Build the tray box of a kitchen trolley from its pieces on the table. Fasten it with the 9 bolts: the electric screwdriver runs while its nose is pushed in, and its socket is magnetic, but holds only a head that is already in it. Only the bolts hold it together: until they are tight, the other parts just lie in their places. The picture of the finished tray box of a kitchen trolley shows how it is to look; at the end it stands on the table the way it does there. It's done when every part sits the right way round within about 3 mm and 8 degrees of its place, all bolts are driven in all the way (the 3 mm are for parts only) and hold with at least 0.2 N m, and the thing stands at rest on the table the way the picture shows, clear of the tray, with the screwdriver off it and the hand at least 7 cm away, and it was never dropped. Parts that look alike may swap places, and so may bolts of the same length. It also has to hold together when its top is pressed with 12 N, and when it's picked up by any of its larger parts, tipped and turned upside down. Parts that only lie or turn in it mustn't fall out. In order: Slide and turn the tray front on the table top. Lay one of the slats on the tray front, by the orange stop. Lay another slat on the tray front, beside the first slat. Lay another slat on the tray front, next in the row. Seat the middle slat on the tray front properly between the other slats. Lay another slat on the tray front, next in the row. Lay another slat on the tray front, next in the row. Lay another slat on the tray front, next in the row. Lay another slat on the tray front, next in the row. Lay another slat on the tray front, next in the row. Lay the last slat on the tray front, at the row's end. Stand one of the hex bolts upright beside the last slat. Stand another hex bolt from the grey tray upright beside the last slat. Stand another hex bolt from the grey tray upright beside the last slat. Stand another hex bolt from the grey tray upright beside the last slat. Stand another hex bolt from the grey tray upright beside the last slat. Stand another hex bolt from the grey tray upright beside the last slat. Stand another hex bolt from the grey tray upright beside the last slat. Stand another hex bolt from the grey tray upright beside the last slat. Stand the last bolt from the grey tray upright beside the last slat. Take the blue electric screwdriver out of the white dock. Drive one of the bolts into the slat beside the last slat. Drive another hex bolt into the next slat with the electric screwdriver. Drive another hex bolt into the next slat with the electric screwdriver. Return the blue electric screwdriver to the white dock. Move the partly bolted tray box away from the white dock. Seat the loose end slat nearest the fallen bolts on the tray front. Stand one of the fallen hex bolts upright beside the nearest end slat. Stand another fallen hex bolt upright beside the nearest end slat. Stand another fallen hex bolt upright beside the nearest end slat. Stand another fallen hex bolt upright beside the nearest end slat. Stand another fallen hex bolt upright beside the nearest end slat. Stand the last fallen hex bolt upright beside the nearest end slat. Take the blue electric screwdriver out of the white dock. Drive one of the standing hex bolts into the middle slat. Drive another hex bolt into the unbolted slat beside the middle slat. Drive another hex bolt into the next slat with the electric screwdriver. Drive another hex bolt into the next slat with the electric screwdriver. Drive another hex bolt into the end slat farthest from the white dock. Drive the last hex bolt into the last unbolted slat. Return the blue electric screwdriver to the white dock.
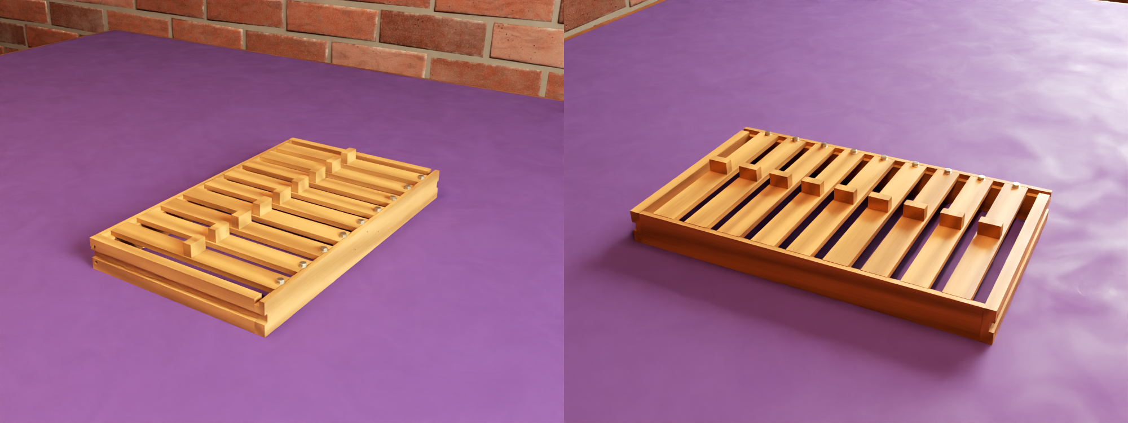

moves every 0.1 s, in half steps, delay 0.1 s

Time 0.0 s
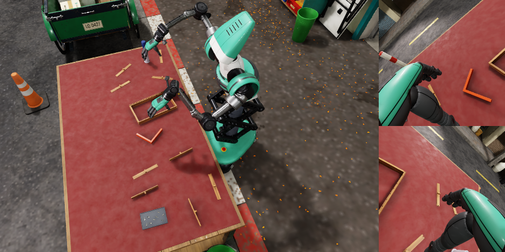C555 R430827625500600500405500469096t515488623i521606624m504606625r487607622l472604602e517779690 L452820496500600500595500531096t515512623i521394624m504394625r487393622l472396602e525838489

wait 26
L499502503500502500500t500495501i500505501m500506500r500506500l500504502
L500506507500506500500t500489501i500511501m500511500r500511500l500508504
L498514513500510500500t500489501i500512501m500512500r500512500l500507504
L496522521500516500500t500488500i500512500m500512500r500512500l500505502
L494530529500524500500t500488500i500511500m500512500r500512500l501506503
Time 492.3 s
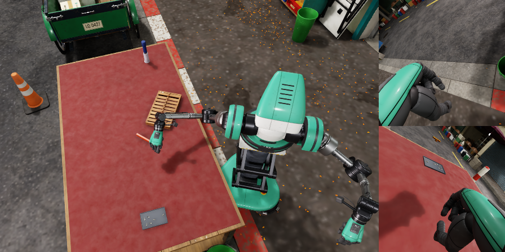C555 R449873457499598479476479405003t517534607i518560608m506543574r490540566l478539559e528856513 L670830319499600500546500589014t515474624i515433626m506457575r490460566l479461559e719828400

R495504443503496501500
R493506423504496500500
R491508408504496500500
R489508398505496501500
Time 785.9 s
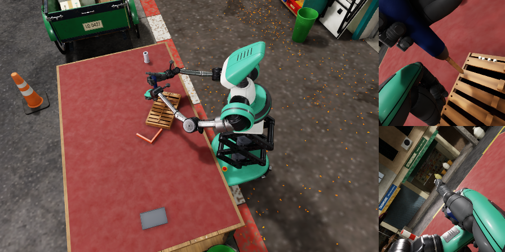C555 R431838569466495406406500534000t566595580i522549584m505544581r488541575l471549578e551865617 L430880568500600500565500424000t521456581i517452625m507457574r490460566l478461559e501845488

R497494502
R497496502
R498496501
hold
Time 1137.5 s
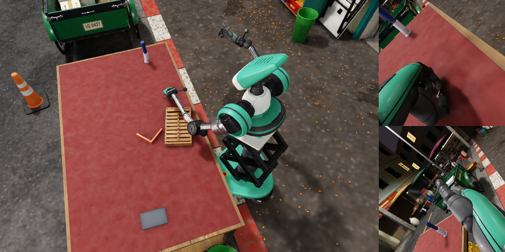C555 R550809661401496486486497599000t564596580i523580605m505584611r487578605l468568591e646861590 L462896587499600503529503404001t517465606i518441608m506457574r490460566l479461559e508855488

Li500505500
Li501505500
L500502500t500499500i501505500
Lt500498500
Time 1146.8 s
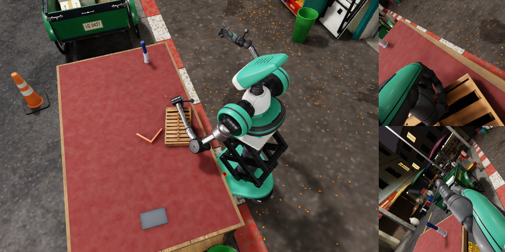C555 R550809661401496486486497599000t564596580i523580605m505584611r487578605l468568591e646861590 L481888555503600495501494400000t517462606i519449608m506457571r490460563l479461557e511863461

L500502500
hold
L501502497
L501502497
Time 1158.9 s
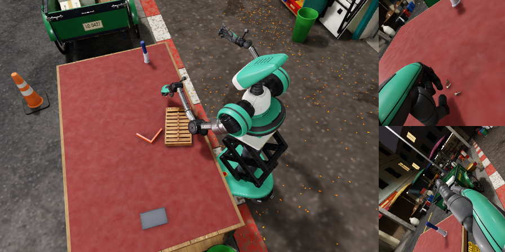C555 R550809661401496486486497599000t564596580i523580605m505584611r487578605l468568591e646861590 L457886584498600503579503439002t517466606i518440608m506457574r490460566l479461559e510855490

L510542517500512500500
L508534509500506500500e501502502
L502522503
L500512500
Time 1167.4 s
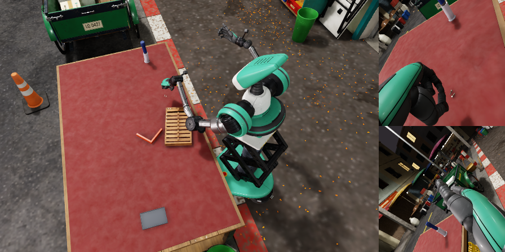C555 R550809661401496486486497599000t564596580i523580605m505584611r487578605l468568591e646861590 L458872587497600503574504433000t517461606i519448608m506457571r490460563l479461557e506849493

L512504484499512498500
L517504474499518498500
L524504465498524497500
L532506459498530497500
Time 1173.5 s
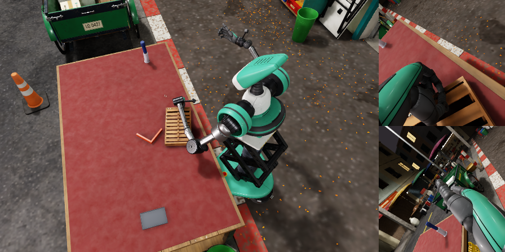C555 R550809661401496486486497599000t564596580i523580605m505584611r487578605l468568591e646861590 L484889555504600494501494400000t517461606i519448607m506457571r490460563l479461557e507859457

hold
hold
hold
hold
Lt500501500i500499500
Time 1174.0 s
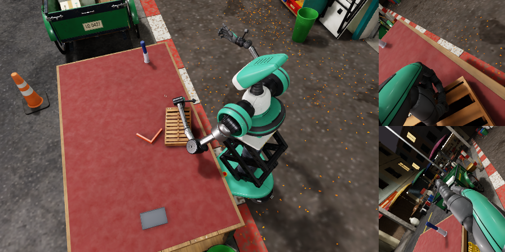C555 R550809661401496486486497599000t564596580i523580605m505584611r487578605l468568591e646861590 L484889555504600494501494400000t517461606i519448607m506457571r490460563l479461557e507859457

Lt500502500i500498500
Lt500502500
Lt500501500i500498500
Lt500499500
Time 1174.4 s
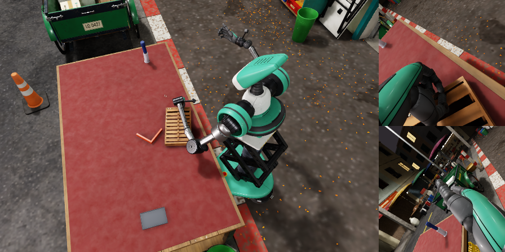C555 R550809661401496486486497599000t564596580i523580605m505584611r487578605l468568591e646861590 L484889555504600494501494400000t517463606i519447607m506457571r490460563l479461557e507859457

Lt500499500
hold
L500498500
hold
Li499498500m500500501r500500501l500500501
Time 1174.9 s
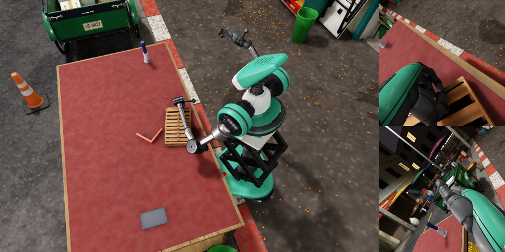C555 R550809661401496486486497599000t564596580i523580605m505584611r487578605l468568591e646861590 L484889555504600494501494400000t517462606i519446607m506457571r490460563l479461557e507859457

Lm500500502r500500502
L500496500i499498501l500500502
L500492500t500501500m500500502r500500502
L498486501
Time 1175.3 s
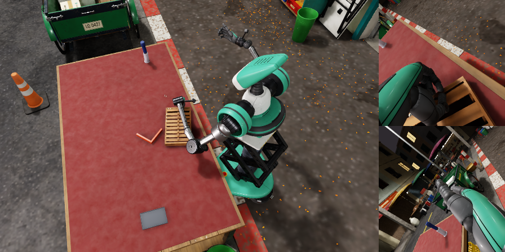C555 R550809661401496486486497599000t564596580i523580605m505584611r487578605l468568591e646861590 L484889555504600494501494400000t517462606i519444607m506457573r490460565l479461558e507859457

L494472501t500503500i500497500
L484448500
L478436499
L478444499
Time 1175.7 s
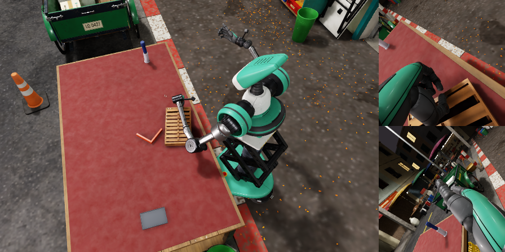C555 R550809661401496486486497599000t564596580i523580605m505584611r487578605l468568591e646861590 L482882555504600494501494400001t517465606i519441608m506457574r490460566l479461559e505857458

L486462499
L493482500
hold
hold
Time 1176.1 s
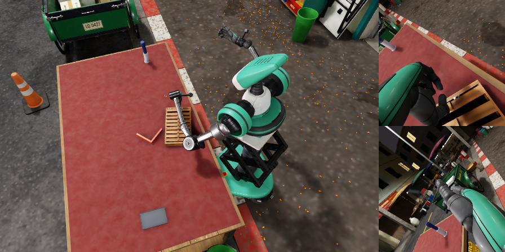C555 R550809661401496486486497599000t564596580i523580605m505584611r487578605l468568591e646861590 L479874555504600494501494400001t517465606i519440608m506457574r490460566l479461559e502854460

hold
hold
hold
hold
hold
L500498500
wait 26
Lt500499499i499502503
Lt501495493i499504511
Lt502492484i498506516
Lt503492479i500510511l500501500
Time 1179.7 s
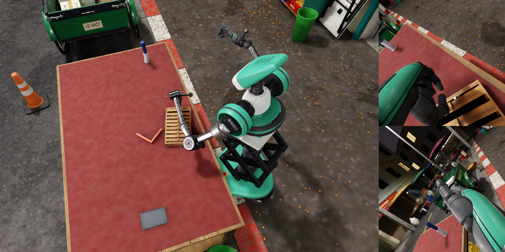C555 R550809661401496486486497599000t564596580i523580605m505584611r487578605l468568591e646861590 L479874555504600494501494400000t518464604i518442614m506457574r490460566l479461559e502854460

Lt502496483i500508504l499501500
Lt501499491i501506500
Lt501500496i501504499
Li500502499
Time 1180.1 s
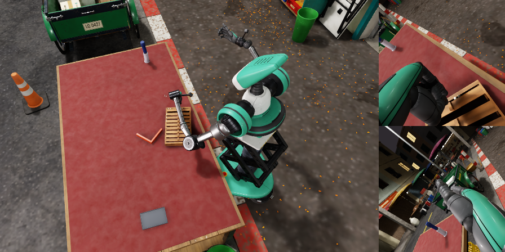C555 R550809661401496486486497599000t564596580i523580605m505584611r487578605l468568591e646861590 L479874555504600494501494400000t521456582i517450625m506457574r490460566l478461559e502854460

hold
hold
L497500506500496500500
L488502516501492502500
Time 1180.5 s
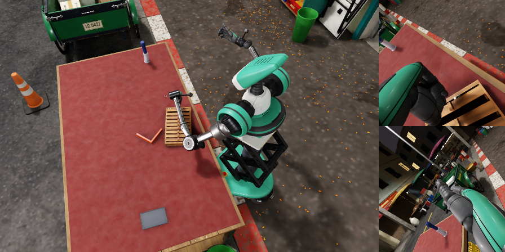C555 R550809661401496486486497599000t564596580i523580605m505584611r487578605l468568591e646861590 L479874555504600494501494400000t521456581i517452624m506457574r490460566l478461559e502854460

L477502532501486502500
L468502544503478501500
L459504556504472502500
L454508564502468503500
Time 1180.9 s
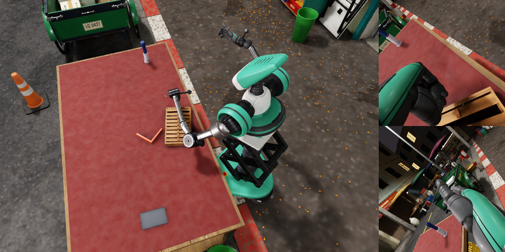C555 R550809661401496486486497599000t564596580i523580605m505584611r487578605l468568591e646861590 L474874561504600495512495401000t521456581i517452624m506457574r490460566l478461559e501854466

L449508568502466503500
L449506571503464505500
L449506571504464507500
L449508568503464505500
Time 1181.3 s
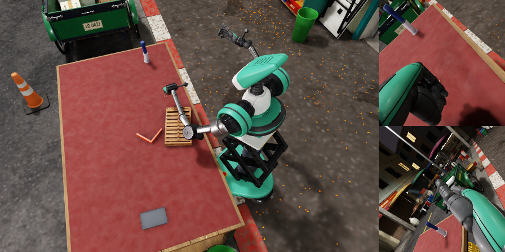C555 R550809661401496486486497599000t564596580i523580605m505584611r487578605l468568591e646861590 L463876576504600497536496407000t521456581i517452624m506457574r490460566l478461559e501851480

L454510561503464505500
L462514554503466505500
L472522539503478505500
L482528524
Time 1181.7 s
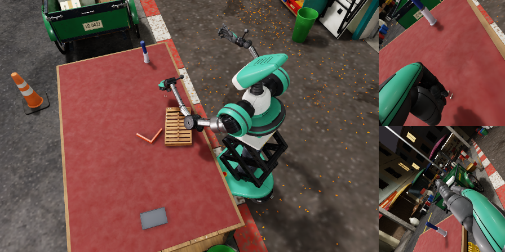C555 R550809661401496486486497599000t564596580i523580605m505584611r487578605l468568591e646861590 L454879589502600499558498419000t521456581i517452624m506457574r490460566l478461559e503845495

L490532510
L497534502
L499532498
L500528500
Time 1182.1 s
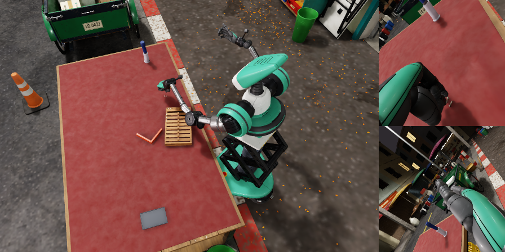C555 R550809661401496486486497599000t564596580i523580605m505584611r487578605l468568591e646861590 L451885593500600500561500421000t521456581i517452624m506457574r490460566l478461559e505844498

L500520500
L500514500
L500508500
L500506500
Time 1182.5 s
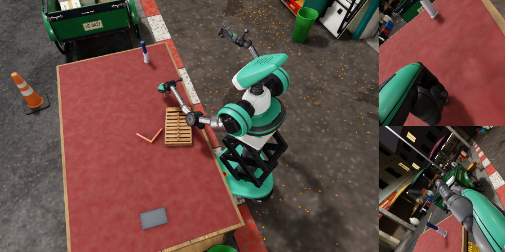C555 R550809661401496486486497599000t564596580i523580605m505584611r487578605l468568591e646861590 L451890593500600500561500421000t521456581i517452624m506457574r490460566l478461559e506845499

L499506498
L497504499
L493502500
L492500502
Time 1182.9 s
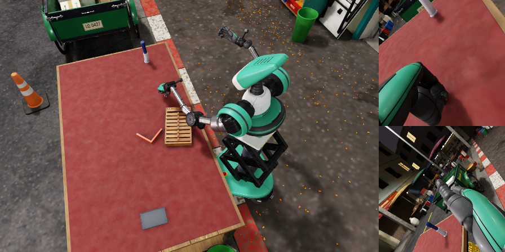C555 R550809661401496486486497599000t564596580i523580605m505584611r487578605l468568591e646861590 L451892592500600500561500421000t521456581i517452624m506457574r490460566l478461559e506845499

L492500502
L493500500
L492500498
L490500499
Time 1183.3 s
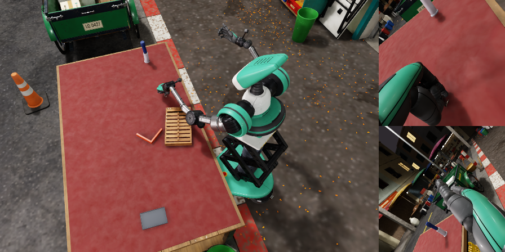C555 R550809661401496486486497599000t564596580i523580605m505584611r487578605l468568591e646861590 L449892593500600500561500421000t521456581i517452624m506457574r490460566l478461559e506843500

L491498501
L491498501
L492500498
L492498498
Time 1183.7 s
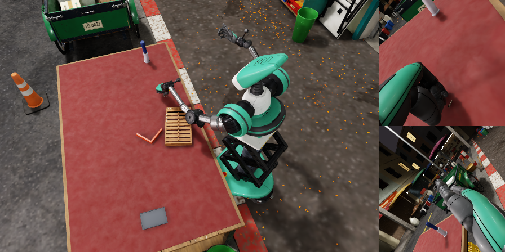C555 R550809661401496486486497599000t564596580i523580605m505584611r487578605l468568591e646861590 L447892593500600500561500421000t521456581i517452624m506457574r490460566l478461559e506842501

L491498496
L493498495
L493498495
L495496496
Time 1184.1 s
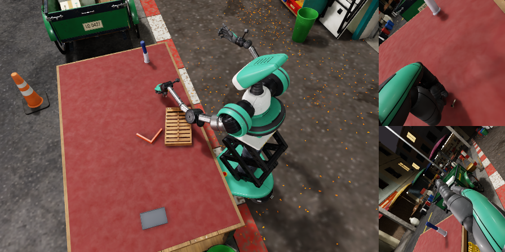C555 R550809661401496486486497599000t564596580i523580605m505584611r487578605l468568591e646861590 L445892592500600500561500421000t521456581i517452624m506457574r490460566l478461559e505841501

L496492498
L496488498
L496486498500508500500
L495486496500516500500
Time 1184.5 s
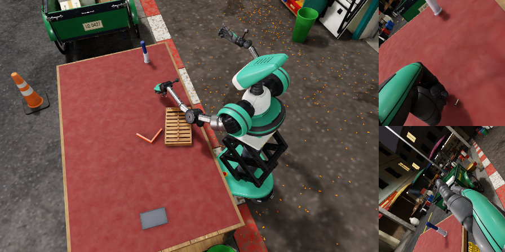C555 R550809661401496486486497599000t564596580i523580605m505584611r487578605l468568591e646861590 L444890591500600500561500421000t521456581i517452624m506457574r490460566l478461559e505841501

L495488496501524502500
L494488497503532501500
L494488497503534501500
L494486497501534502500
